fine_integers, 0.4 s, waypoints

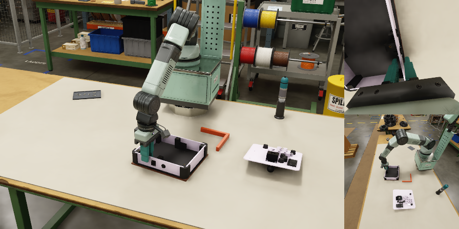R 553 13 50, 0 -3 -100, 99 -15 0, 20. Camera 1645 509 829, -84 -31 -45, -34 94 0
55324,1264,5034,23640,20420,-305,1963

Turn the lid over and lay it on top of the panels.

55245,1449,6940,23662,20402,-290,1963
